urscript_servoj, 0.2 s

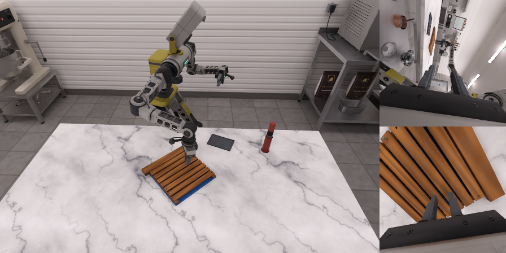R joints 106 96 -117 92 -96 82 144, 310 -570 59, -5 -6 -100, -55 84 -3, 26. L joints -10 33 5 115 122 -81 -166, 310 142 140, 0 -100 1, 0 1 100, 40. Torso joints 342. Base. Camera 585 -1324 987, -25 72 -65, 95 31 -1
servoj([1.8522, 1.6804, -2.0418, 1.6089, -1.6749, 1.4254, 2.5157]) # right
rq_move(194) # right
servoj([-0.1696, 0.5743, 0.0890, 2.0019, 2.1372, -1.4117, -2.9018]) # left
rq_move(162) # left
set_torso([0.342])
set_base([0.000, 0.000, 0.0000])

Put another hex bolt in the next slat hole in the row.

servoj([1.7990, 1.5120, -2.0508, 1.6827, -1.7341, 1.4952, 2.6083]) # right
set_base([0.000, 0.000, -0.0005])
